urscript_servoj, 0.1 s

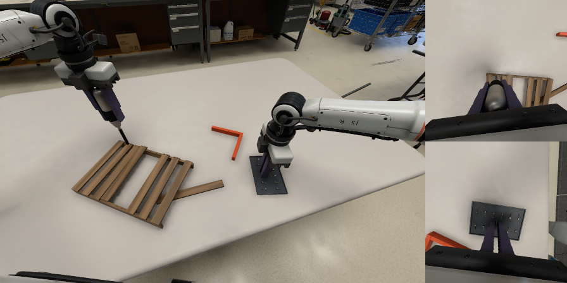R joints 89 29 -105 93 -92 74 146, 475 -128 15, 0 -1 -100, -99 -14 0, 10. L joints 100 53 -96 78 -85 92 24, 535 368 160, 2 -1 -100, -1 -100 1, 36. Torso joints 304. Base. Head 6 48. Camera 149 8 511, 66 7 -74, 11 -99 0
servoj([1.5488, 0.5101, -1.8376, 1.6161, -1.6043, 1.2996, 2.5424]) # right
rq_move(236) # right
servoj([1.7470, 0.9308, -1.6814, 1.3690, -1.4775, 1.5975, 0.4248]) # left
rq_move(183) # left
set_torso([0.304])
set_base([0.000, 0.000, 0.0000])
set_head([0.1112, 0.8381])

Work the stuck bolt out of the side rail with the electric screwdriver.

servoj([1.5587, 0.5105, -1.8316, 1.6218, -1.5969, 1.3104, 2.5453]) # right
servoj([1.7436, 0.9524, -1.6746, 1.3882, -1.4738, 1.5758, 0.4243]) # left
rq_move(254) # left
set_base([0.000, 0.000, 0.0003])
